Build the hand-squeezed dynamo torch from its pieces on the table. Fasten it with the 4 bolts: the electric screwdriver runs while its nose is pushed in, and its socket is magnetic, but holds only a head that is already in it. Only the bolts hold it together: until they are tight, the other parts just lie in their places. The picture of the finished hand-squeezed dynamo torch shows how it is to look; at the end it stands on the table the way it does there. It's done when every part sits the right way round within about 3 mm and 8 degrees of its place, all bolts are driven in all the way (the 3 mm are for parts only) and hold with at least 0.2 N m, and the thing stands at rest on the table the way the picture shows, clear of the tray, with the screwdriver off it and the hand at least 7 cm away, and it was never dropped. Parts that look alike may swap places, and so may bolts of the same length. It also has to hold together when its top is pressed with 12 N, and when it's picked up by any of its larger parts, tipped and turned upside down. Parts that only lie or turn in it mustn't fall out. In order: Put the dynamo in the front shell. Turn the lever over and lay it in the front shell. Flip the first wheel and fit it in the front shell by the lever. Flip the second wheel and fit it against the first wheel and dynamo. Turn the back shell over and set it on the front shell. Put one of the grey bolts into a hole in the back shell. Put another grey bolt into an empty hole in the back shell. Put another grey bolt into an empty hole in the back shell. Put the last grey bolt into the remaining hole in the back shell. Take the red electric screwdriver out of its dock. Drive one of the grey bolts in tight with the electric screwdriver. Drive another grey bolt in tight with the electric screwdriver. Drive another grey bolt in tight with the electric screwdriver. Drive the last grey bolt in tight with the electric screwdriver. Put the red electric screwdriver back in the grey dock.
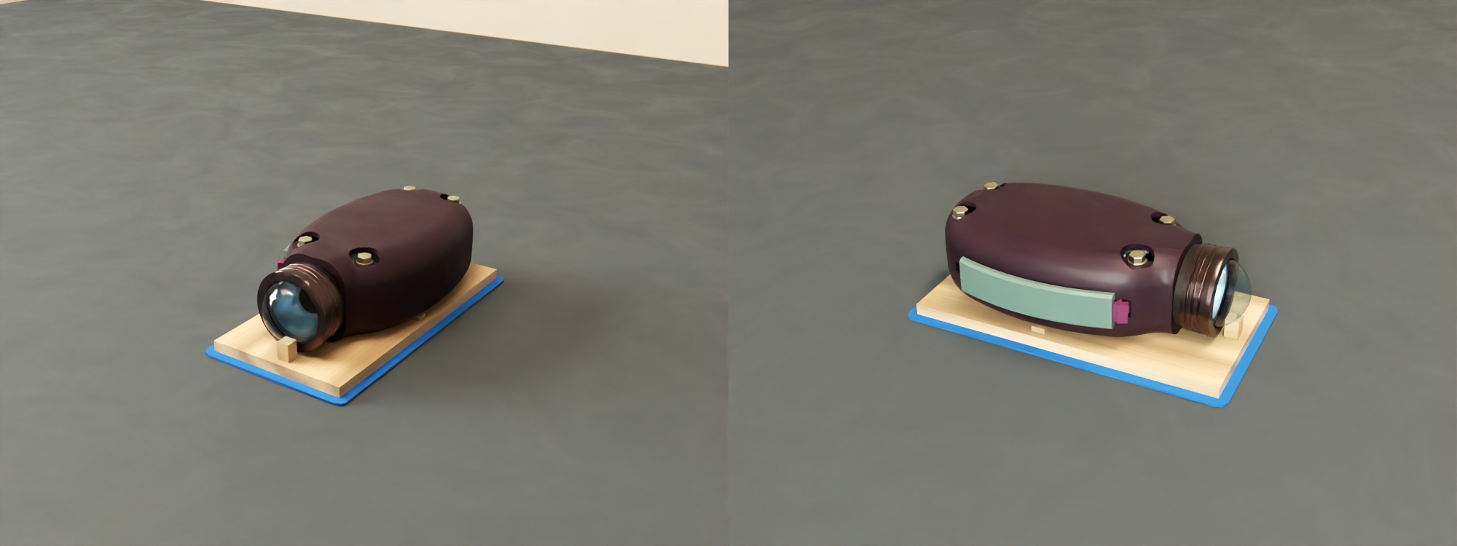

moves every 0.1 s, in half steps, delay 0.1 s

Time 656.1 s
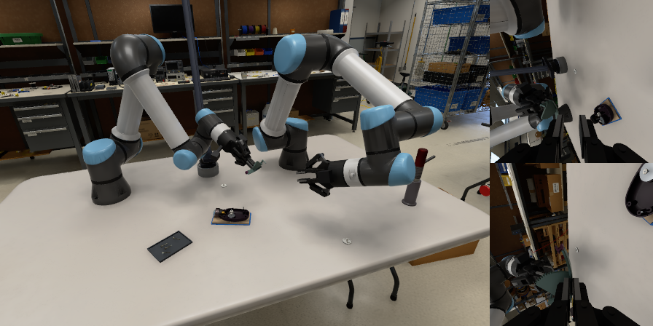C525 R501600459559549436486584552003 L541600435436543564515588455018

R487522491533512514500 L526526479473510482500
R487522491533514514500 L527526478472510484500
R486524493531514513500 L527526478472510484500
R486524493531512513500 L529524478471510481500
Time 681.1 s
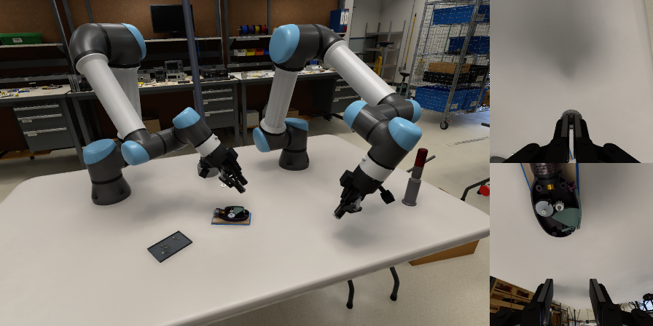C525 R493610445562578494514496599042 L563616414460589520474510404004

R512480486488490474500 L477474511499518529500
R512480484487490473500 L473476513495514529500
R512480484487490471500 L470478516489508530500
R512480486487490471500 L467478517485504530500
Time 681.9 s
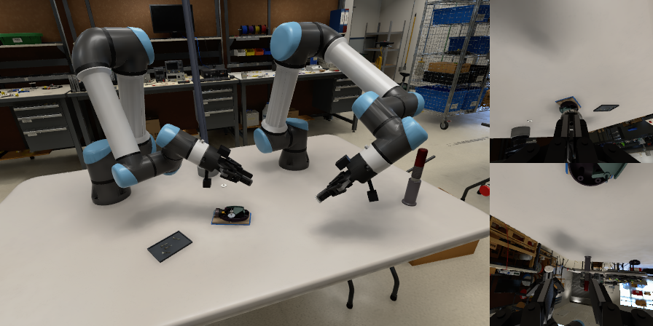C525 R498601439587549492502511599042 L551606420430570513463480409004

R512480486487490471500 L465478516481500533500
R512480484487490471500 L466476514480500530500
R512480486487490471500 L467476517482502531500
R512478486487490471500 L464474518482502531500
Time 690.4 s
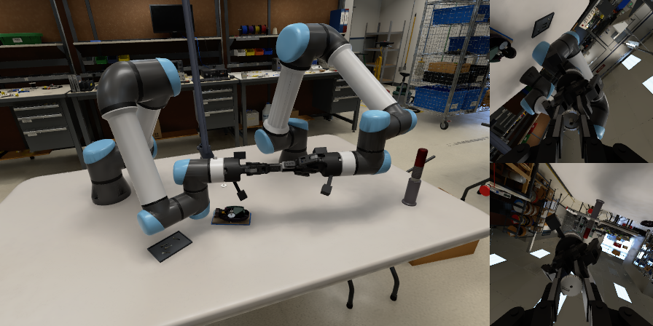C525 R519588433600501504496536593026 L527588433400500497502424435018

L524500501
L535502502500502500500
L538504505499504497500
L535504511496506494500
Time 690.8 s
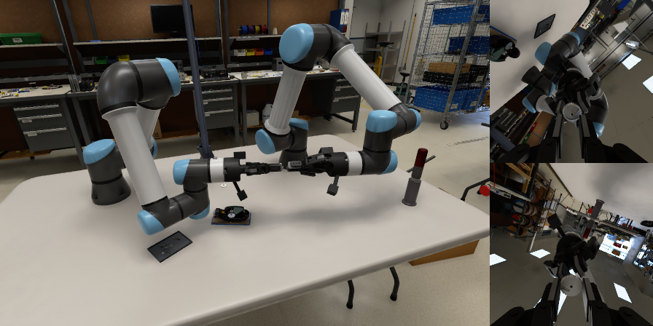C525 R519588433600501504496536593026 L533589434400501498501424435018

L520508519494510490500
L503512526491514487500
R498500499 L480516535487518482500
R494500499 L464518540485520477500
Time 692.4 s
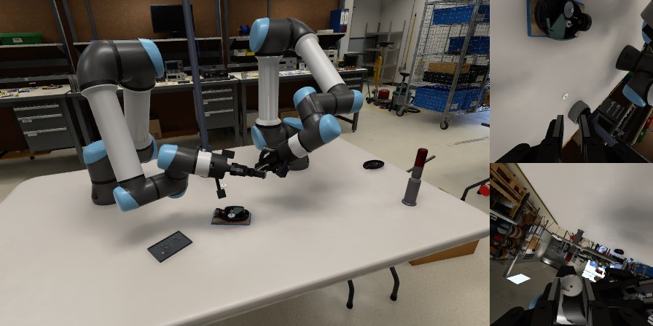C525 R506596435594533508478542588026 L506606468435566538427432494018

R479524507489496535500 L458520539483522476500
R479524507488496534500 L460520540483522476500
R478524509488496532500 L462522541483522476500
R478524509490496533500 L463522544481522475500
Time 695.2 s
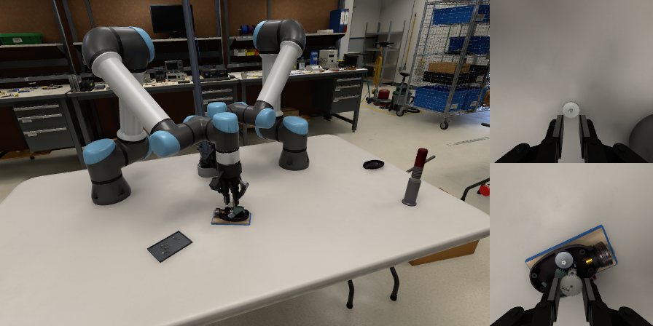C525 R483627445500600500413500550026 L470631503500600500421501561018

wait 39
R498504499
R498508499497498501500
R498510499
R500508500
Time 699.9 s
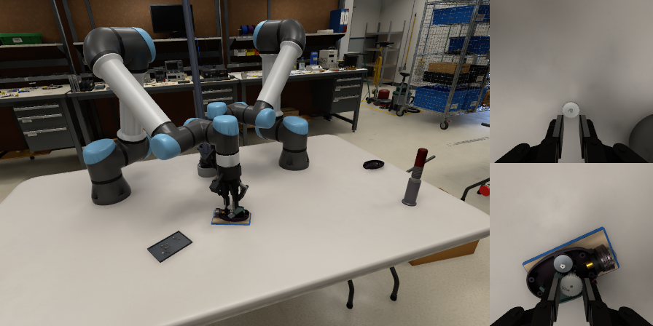C525 R482629445499600499413500549026 L470631503500600500421501561018

R500502500
R500502500
R500506500
R500510500
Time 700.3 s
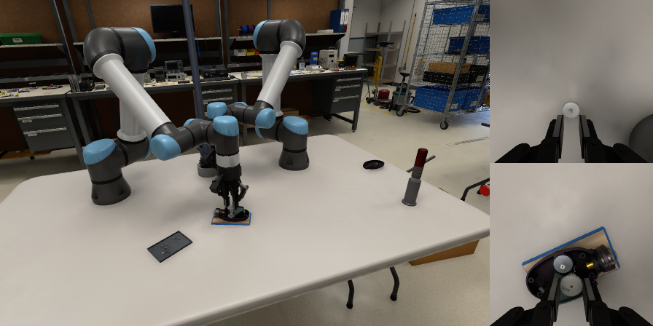C525 R482629445499600499413500549026 L470631503500600500421501561018

R500512500
R500512500
R500510500
R500506500
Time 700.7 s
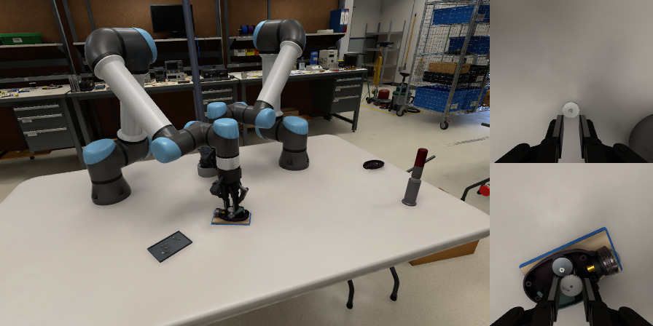C525 R482632445499600499413500549026 L470631503500600500421501561018

R500504500
R500504500
hold
hold
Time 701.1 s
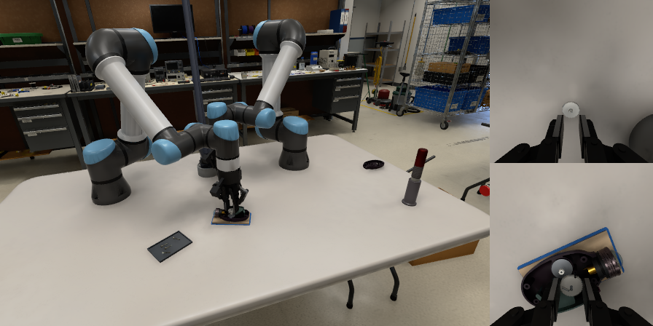C525 R482633445500600499413500549026 L470631503500600500421501561018

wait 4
R500500500500500500514
R500500500500500500506
hold
hold
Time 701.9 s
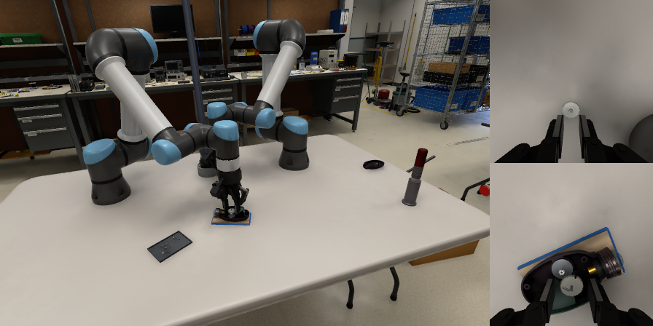C525 R482633445500600499413500549031 L470631503500600500421501561018

hold
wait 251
R500496500 L500500500500504500500
R500488500 L500500500500510500500
R500476500 L500502500500518500500
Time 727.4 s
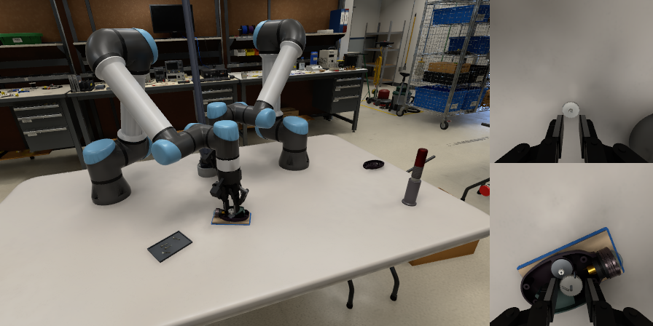C525 R482632445500600499413500549032 L470631503500600500422501563018

R500466500 L500502500500528500500
R500464500 L500502500500534500500
R500472500 L500502500500536500500
R500486500 L500502500500536500500
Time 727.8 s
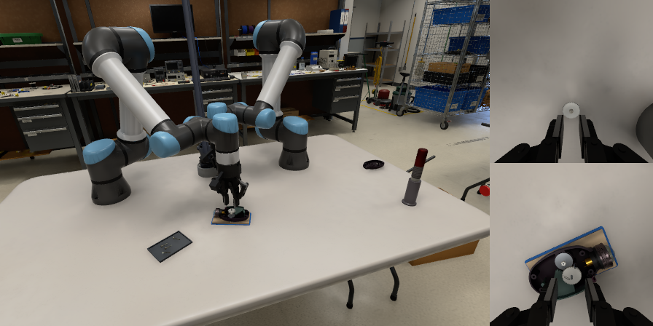C525 R482626445500600499413500549032 L470631503500600499438501578018

R500494500 L502502501500538500500
L502502501500536500500
L500502500500536500500
L500502500500538500500
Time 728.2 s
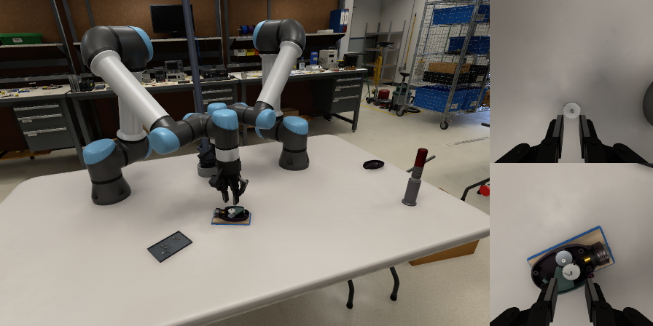C525 R482624445500600499413500549032 L470632503500600499458501591018

L500502500500538500500
L500502500502536501500
L502502501502536501500
L502502501500536500500
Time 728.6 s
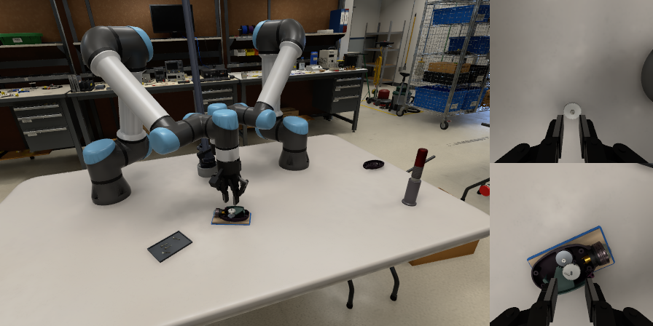C525 R482624445500600499413500549032 L470632503500600500485500599018

L500502500500536500500
L500502500500536500500
L500502500500536500500
L502502501500536500500
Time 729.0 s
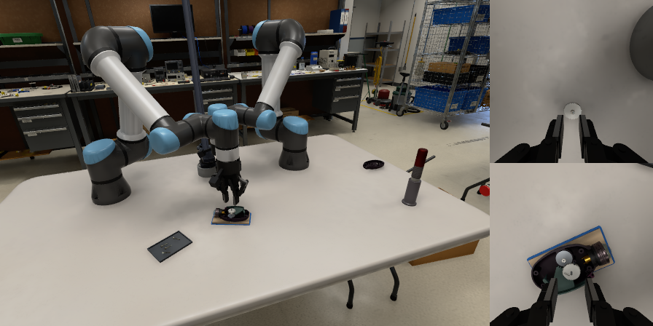C525 R482624445500600499413500549032 L470633503500600500517500599018

L502502501500536500500
L500502500500538500500
L500502500500538500500
L500502500500536500500
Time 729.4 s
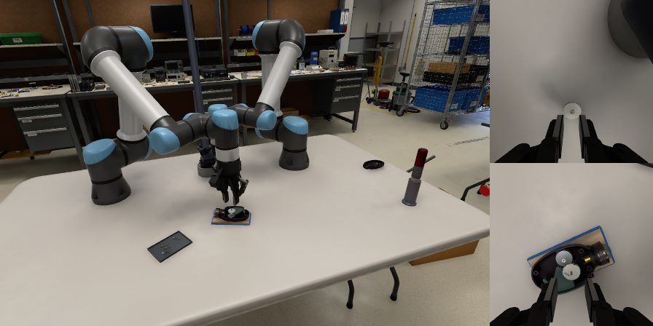C525 R482624445500600499413500549032 L471633503500600500544500590018

L500502500500536500500
L500502500500536500500
L500502500500536500500
L500502500500536500500
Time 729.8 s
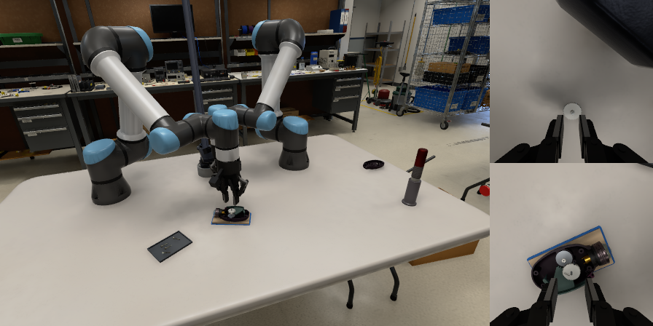C525 R482624445500600499413500549032 L471633503500600500564500577018

L500502500500536500500
L502502501500536500500
L502502501500538500500
L500502500500538500500
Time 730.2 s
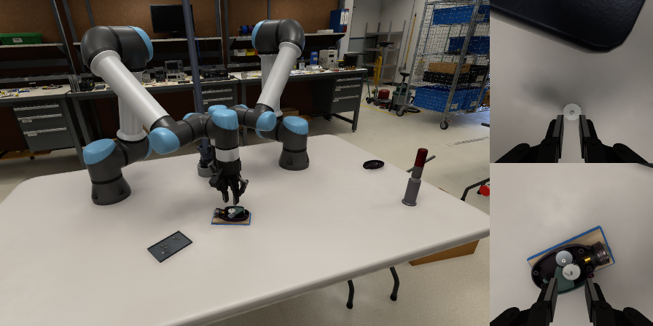C525 R482624445500600499413500549032 L471634503500600500584500554018

L500502500500536500500
L500504500500532500500
L500508500502528501500
L500512500502520501500
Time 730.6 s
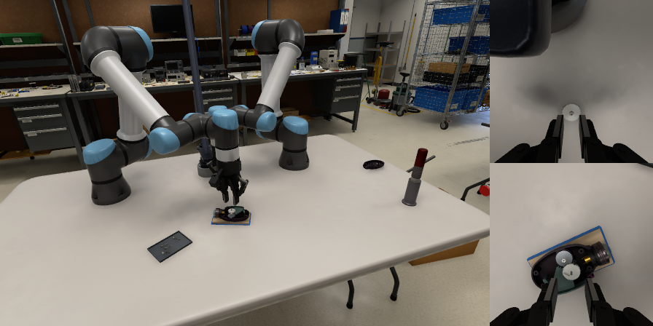C525 R482624445500600499413500549032 L471635503500600500595500530018

L500518500
L500520500
L500516500498500499500
L500510500
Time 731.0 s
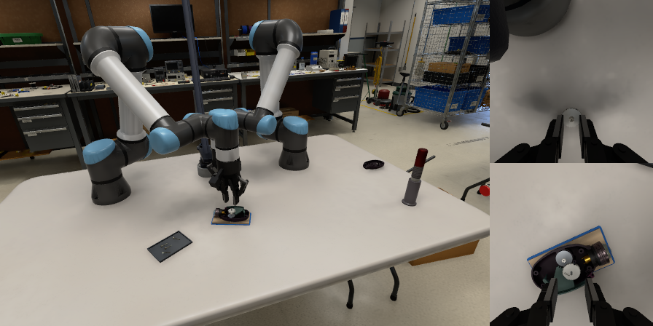C525 R482624445500600499413500549032 L471638503500600501597500524018

L499504502500500500500
L501502503
hold
hold
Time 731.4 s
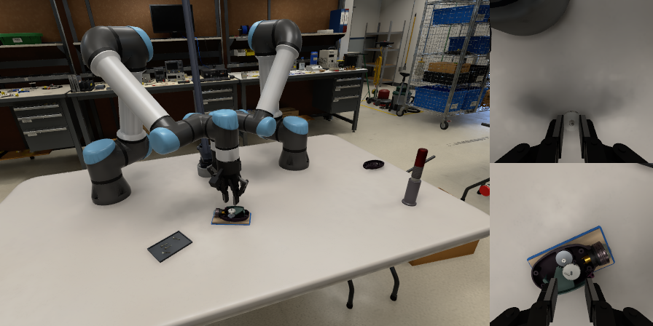C525 R482624445500600499413500549032 L471639503501600500597499523018

hold
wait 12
L500500500500500500482
hold
hold
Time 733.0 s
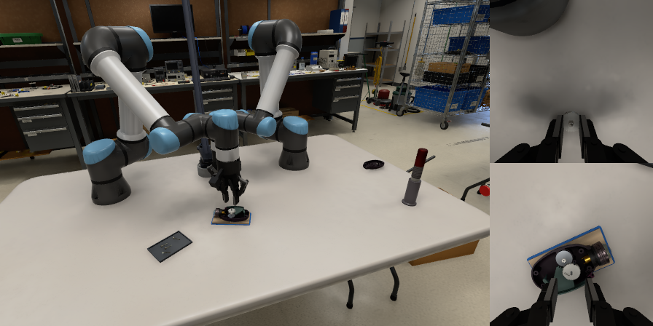C525 R482624445500600499413500549032 L471639503500600500597500523008

hold
hold
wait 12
R500498500500500500510
R496496498504498502500 L498496499
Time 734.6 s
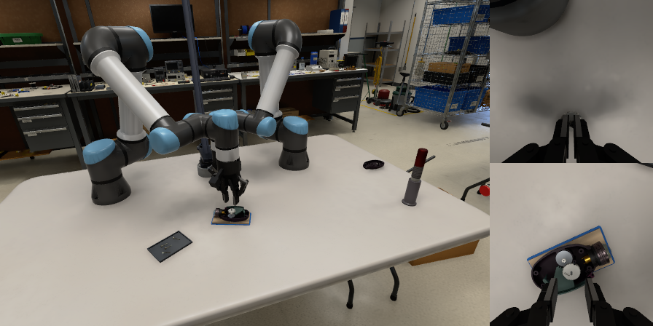C525 R482624445500600499413500549034 L471639503500600500597500523005

R495494497508498502500 L499488497
R491490496512494504500 L501480498499500502500
R490484493517490506500 L501472498496498503500
R487476491523488507500 L497464492493496505500
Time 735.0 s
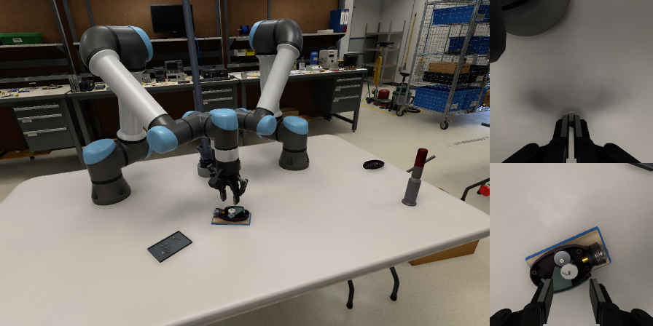C525 R481623445498600504412496547042 L471637503500600500597500523005

R482472487530488508500 L496458485491496509500
R479470488532488507500 L495454479488494512500
R479472488532488507500 L494452477481490515500
R479470488530490502500 L493452474478488518500
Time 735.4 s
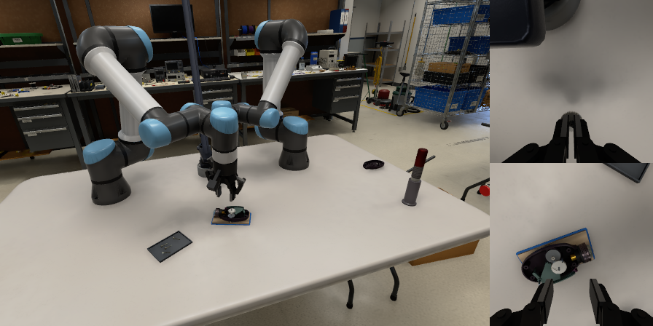C525 R478617442492597523408484537042 L470628500493600493596508527005

R477470484531492495500 L494454472477488520500
R475472483530496488500 L492456467477488520500
R475474483530502484500 L488458461476488522500
R473474482529504481500 L483460454476488522500
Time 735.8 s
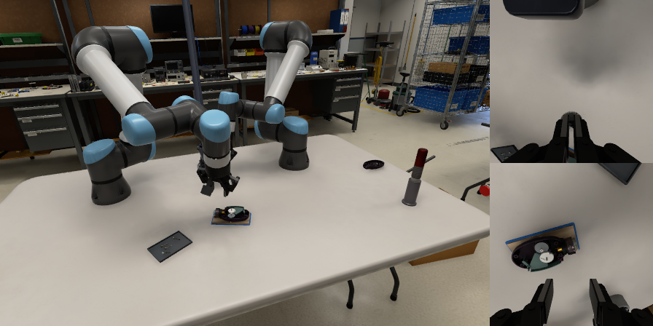C525 R473611439494590543406480527042 L469618494481595475591527532005

R473474482530504479500 L479464447476490522500
R473474482530506479500 L475468438476490522500
R473476482529506478500 L475472434475488523500
R473474482529506478500 L474472431475488523500
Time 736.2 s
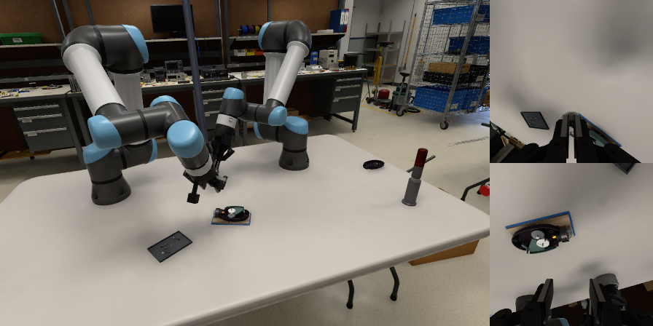C525 R466604435510577564404490528042 L464609481468584455581549533005

R476474481529506478500 L476470432475490523500
R476474481529506478500 L478470436475490523500
R474474480529504477500 L481472439474490525500
R476472481529504477500 L484474443475492523500
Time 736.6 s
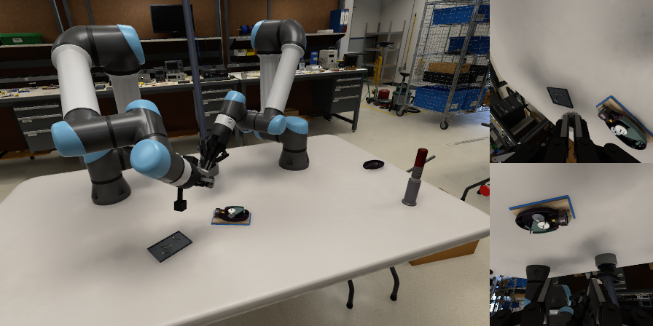C525 R461598431525559576405500531042 L459602467459568439569567529005

R477472479531506478500 L488472443475492523500
R476472481530506479500 L489472445474492525500
R474472480529504478500 L491474451474492525500
R475472479529504477500 L493476456475492523500
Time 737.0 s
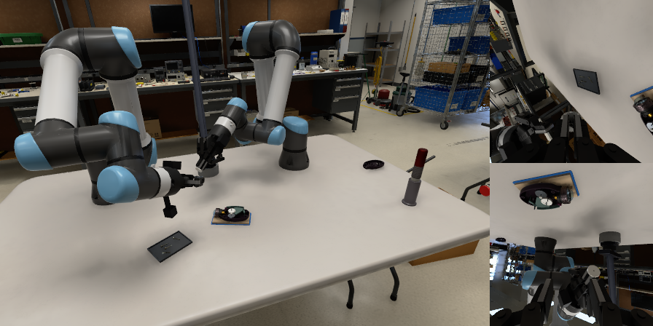C525 R456593427536540584407508536042 L457597456454551427556580521005

R473472478529504477500 L496478458475492523500
R476474481529504478500 L500478460474494525500
R481476488525504481500 L504478464474494525500
R488482501521502484500 L503480470475494523500
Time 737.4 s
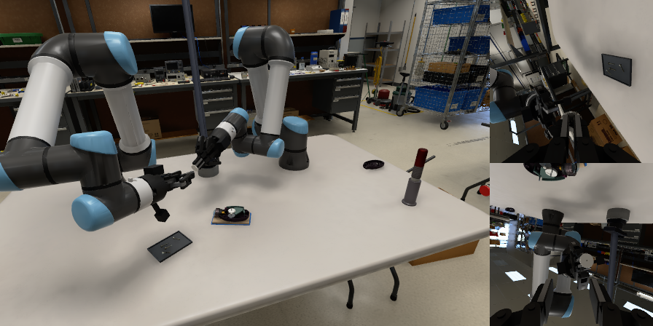C525 R450586423545513588411517543042 L456590447451526417538592507005

R496486509517500488500 L503480475476494522500
R503492517512500493500 L505484480479496519500
R506496519 L505488485483498516500
R507500517 L505494489488498512500
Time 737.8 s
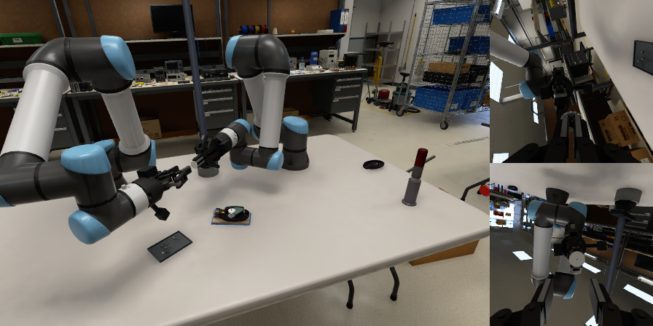C525 R450583425547500588413519546042 L458586442452506413524597493005

R505500512 L501498494492498507500
R504500506 L499500497
hold
hold
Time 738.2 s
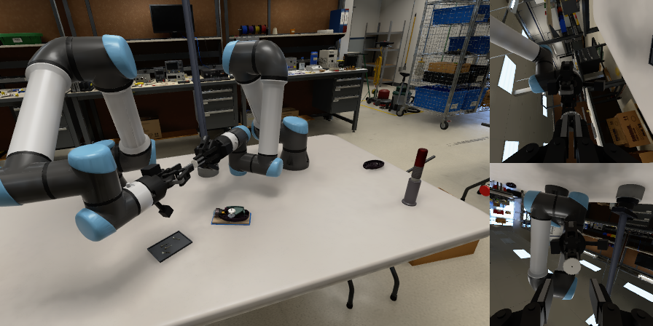C525 R451583427547500588413519546042 L458585441453499412520597489005

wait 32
R501500503
R503500508
R508502515501500498500
R513502524499500497500
